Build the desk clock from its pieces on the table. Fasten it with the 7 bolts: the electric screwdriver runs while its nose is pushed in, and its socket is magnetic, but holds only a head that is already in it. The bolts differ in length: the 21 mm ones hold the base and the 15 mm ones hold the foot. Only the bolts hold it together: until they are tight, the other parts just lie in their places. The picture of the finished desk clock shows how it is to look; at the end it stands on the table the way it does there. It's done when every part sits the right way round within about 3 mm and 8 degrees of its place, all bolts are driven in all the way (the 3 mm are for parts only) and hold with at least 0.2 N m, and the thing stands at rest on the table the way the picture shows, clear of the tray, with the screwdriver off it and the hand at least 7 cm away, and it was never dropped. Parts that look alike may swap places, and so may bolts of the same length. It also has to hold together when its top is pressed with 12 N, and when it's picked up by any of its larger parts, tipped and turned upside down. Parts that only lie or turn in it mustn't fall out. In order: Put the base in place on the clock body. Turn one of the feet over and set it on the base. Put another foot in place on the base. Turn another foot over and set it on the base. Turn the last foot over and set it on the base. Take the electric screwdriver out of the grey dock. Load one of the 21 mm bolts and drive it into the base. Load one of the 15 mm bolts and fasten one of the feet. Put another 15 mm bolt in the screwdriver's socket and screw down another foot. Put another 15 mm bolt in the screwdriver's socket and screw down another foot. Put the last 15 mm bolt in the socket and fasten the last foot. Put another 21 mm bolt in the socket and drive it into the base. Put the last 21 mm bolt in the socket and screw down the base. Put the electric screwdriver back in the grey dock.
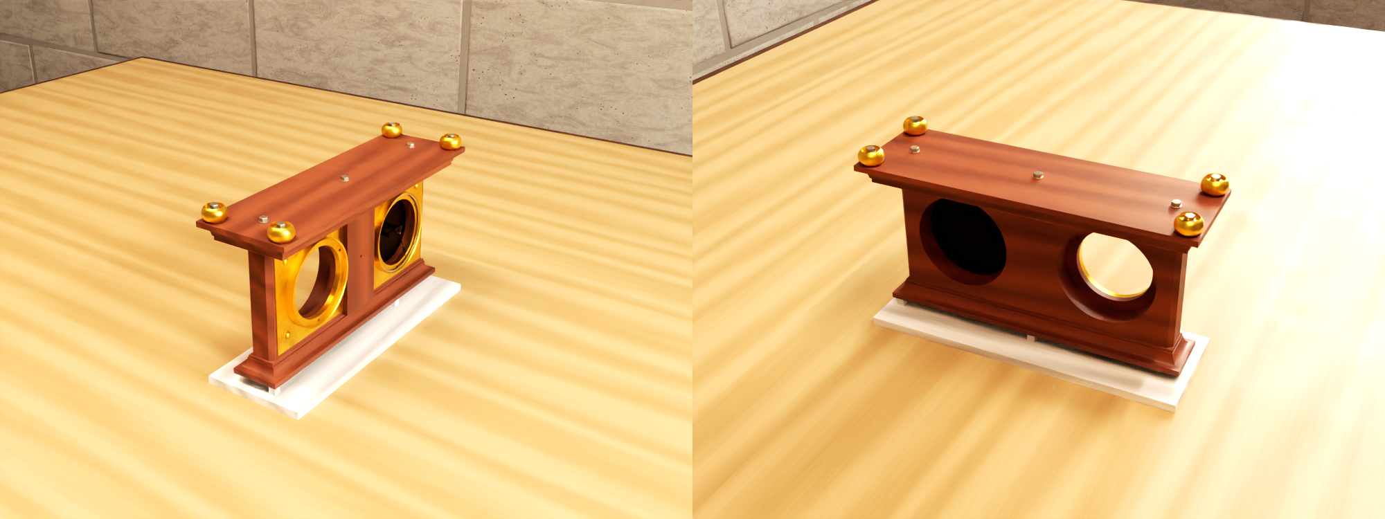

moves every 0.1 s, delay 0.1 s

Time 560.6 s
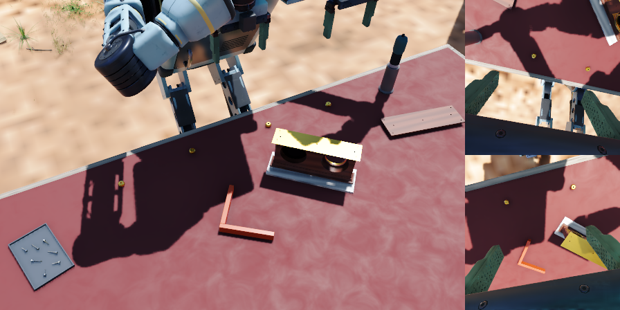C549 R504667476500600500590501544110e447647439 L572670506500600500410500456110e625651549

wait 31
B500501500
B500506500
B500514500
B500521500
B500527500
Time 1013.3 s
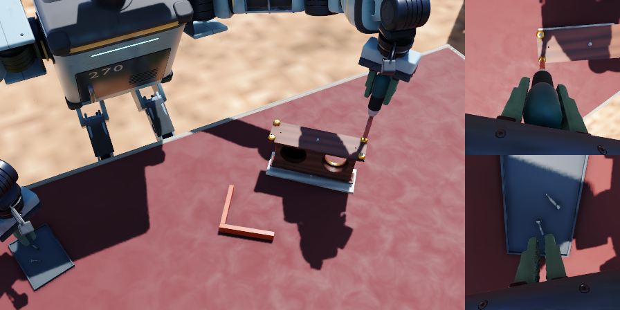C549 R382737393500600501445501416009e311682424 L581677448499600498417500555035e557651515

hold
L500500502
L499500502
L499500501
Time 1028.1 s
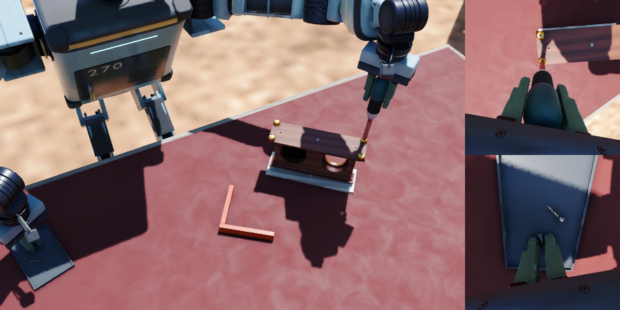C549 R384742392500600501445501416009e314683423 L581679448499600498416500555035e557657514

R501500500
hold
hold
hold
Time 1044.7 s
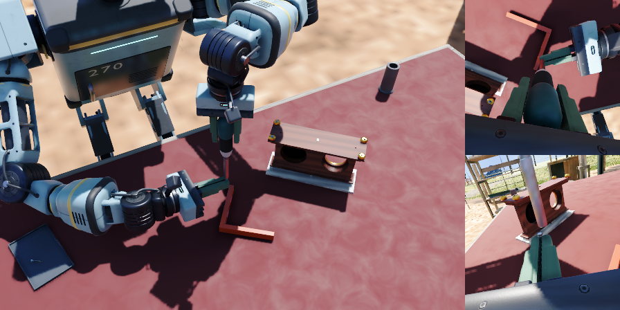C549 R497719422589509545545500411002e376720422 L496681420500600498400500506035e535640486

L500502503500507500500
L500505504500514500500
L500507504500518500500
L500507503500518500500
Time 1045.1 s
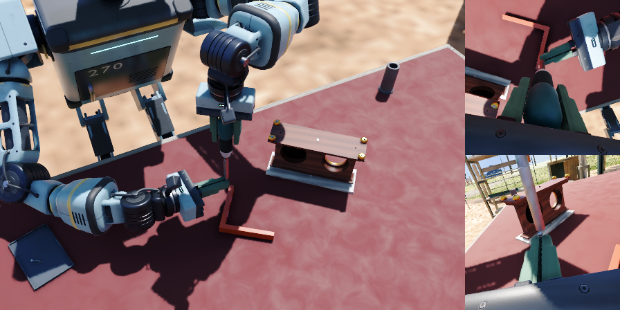C549 R497719422589509545545500411002e376720422 L496683421500600498402500521035e536641487

L500505502500518500500
L501502501500518500500
L501501501500518500500
L500500502500517500500
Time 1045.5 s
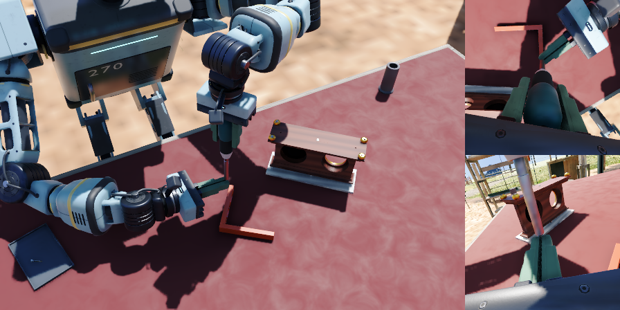C549 R497719422589510545545500411002e376720422 L497684422499600498412500547035e538644487

L500500500501517500500
L499501499501518500500
L499501500500518500500
L499500499500518500500
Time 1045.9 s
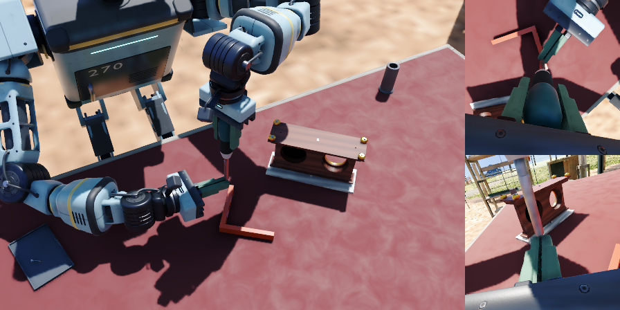C549 R497719422589510545545500411001e376720422 L497684422499600498428500569035e538645486

L500500499500518500500
L500500499500518500500
L501500499500517500500
L501500500500517500500
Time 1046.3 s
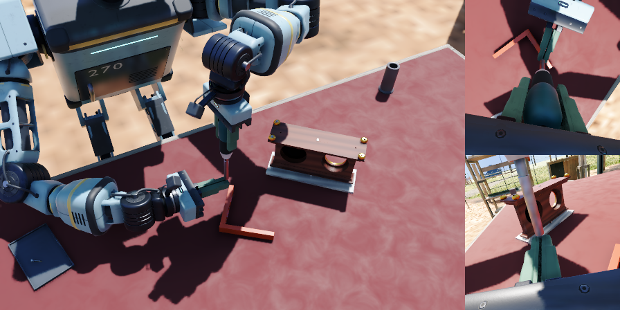C549 R497719422589510545545500411001e375720422 L497684421498600499449500586035e538646485

L501500501499518500500
L501500502499518500500
L501500501500517500500
L499500501500517499500
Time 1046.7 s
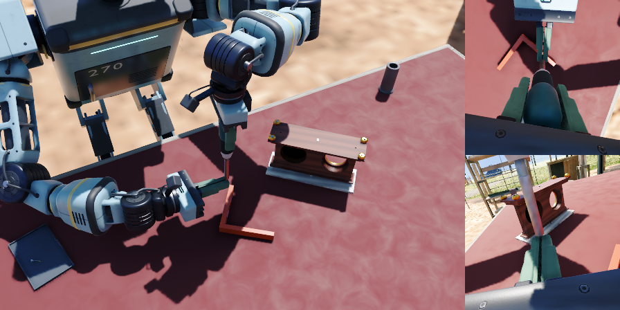C549 R497719422589510545545500411001e376720422 L497684422497600499474500597035e538648485

L498499501500518499500
L499499500500518500500
L499500499501518500500
L499500498501518500500
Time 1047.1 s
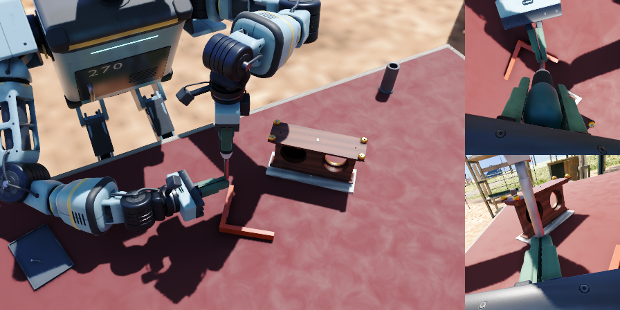C549 R497719422589509545545500411001e376720422 L497685422498600500501500600035e538649485

L499500500500518500500
L500500501499517500500
L500500501500517500500
L500501499501516500500
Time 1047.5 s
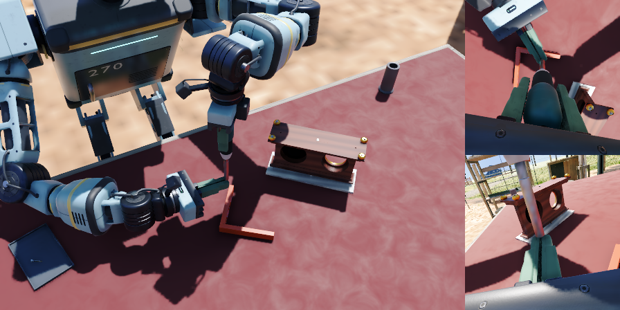C549 R497719422589510545545500411002e376720422 L496685422499600500528500596035e537651484

L500500500500510500500
hold
hold
hold
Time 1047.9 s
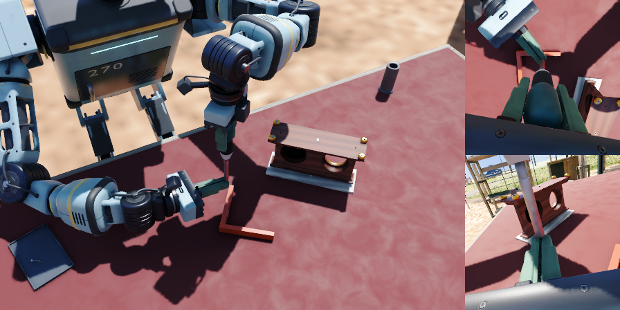C549 R497719422589510545545500411001e376720422 L496685422499600500540500592035e537651484

Le492547484
Re500500500
Le496523494
L502497500500500501500
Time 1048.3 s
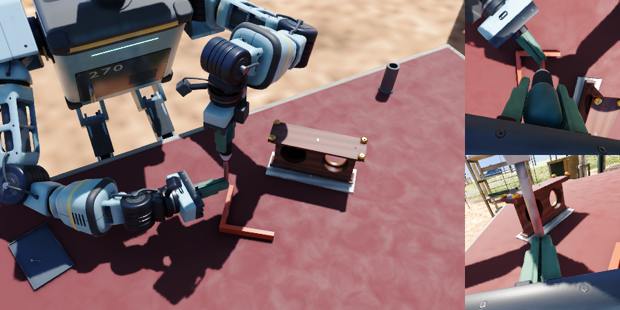C549 R497718421589510545545500411001e375721422 L496684421499600500540500592035e536662480

hold
L500500499
hold
hold
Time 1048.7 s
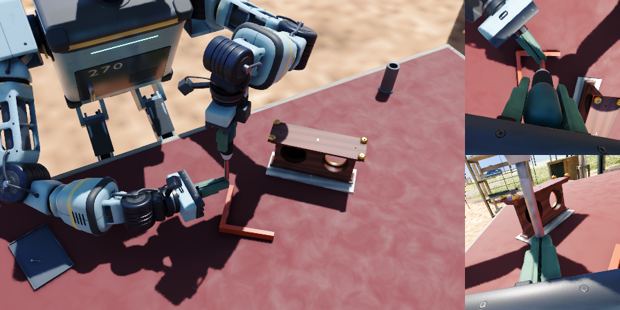C549 R497719422589510545545500411001e376720422 L497685421498600501540500592035e535663480

hold
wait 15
R500500500500500500514
R500500500500500500512
hold
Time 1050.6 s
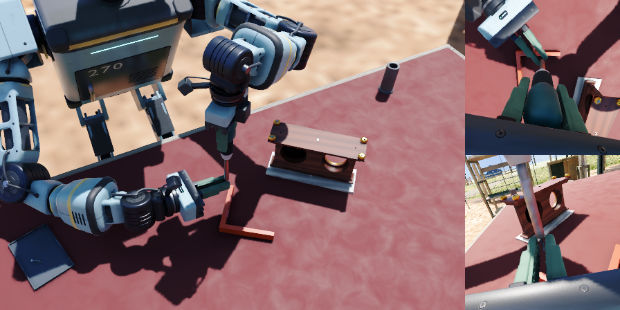C549 R497719422589510545545500411015e376720422 L497685421498600501540500592035e535663480

hold
R497500499 L500496500
R492499497 L500492501
R485499493502500502500 L502485503500497500500e503484504
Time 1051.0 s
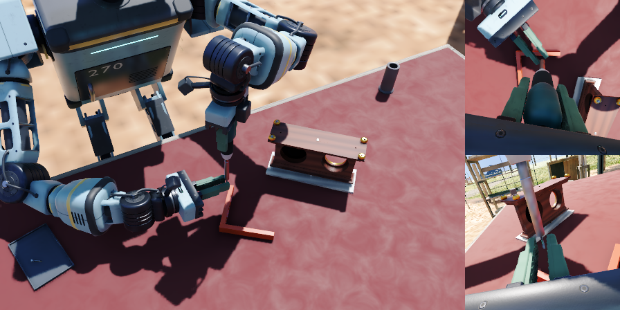C549 R496719421589510545545500411013e375720422 L497684421498600501540500592035e535663480

R477499489505501505500e480495494 L506477506500492500500e506472510
R472499488509502510496 L512473510500486500500e510468516
R470499488514503516500e471479488 L516474517499480499500e514468523
R469504489518504520500 L521482521500475499500e518471529
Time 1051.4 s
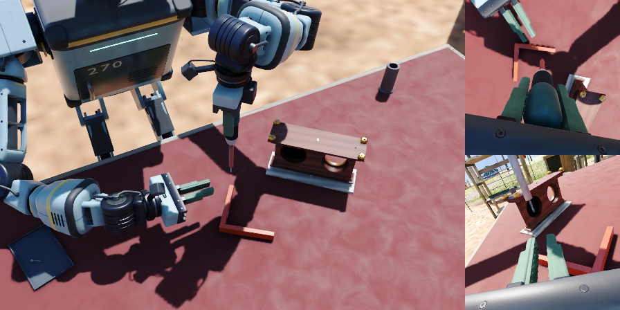C549 R486717417588515544542514410008e367716420 L500674425498600500525500597035e537653483

R469503489520506522500 L524484522501472500500e517471533
R470498488520508523500 L524481523499471500500e515469536
R469505490520509524500 L524487525500471500500e515481534
R471502490520510523500 L524488524500472500500
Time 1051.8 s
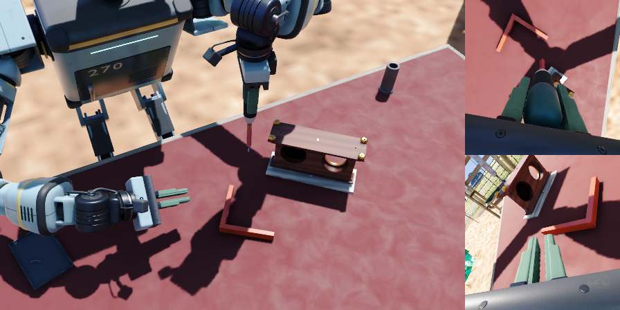C549 R472720412585533542521552417008e354706414 L511668435499600499482501598035e545640498

R471502489520512523500 L525490524500472500500
R471504490519513524500 L525494525500471500500
R471502490518515523500 L525495525500470500500e512499529
R471502490518516523500 L524499523500472501500
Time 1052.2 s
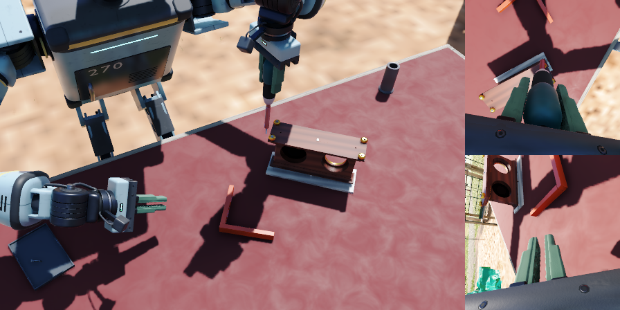C549 R459721407577550539484575436008e345695411 L521665446499600498442501581035e551638510

R471502490518517522500 L520504519500476501500
R471502489517519522500 L515511513501481500500
R471503489516520522500 L509517508501488500500
R471502489515520521500 L504517504500495500500
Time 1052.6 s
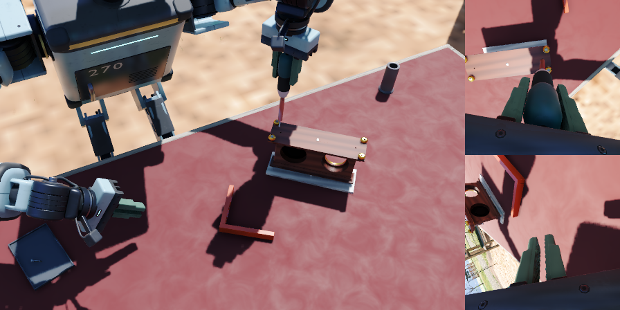C549 R447722402568565533444575466008e337685410 L529668453499600498418500558035e556640521

R471502489514521521500 L501513502
R471503489513523521500 L500507501
R471503490512524520500 L500502500500500500500
R470503490511525519500
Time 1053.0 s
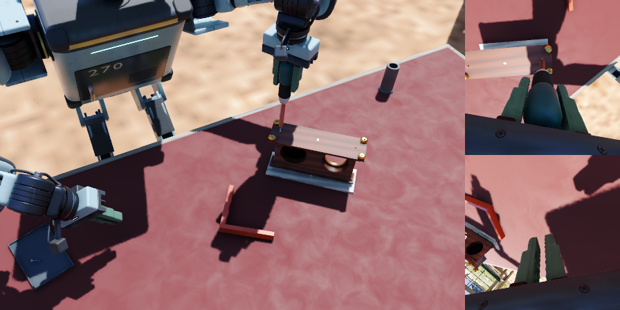C549 R434723397555579527417556504008e332677411 L530673454499600498417500556035e557643523

R471503490509526519500
R471503490508526518500e492485503
R471503490508527518500
R471503489507528517500
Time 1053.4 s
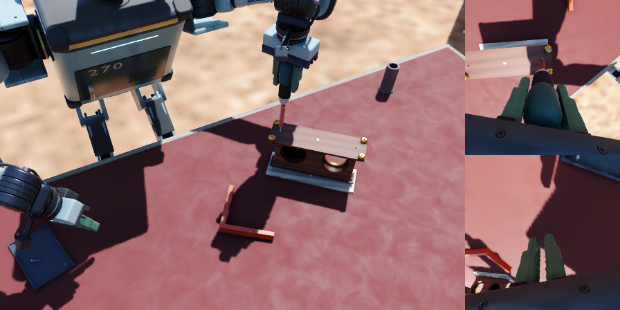C549 R421724393541589520415529544008e328671412 L530673454499600498417500555035e557643523

R471503489505529517500
R471504490504529516500
R470505490502530516500
R471506490501530515500
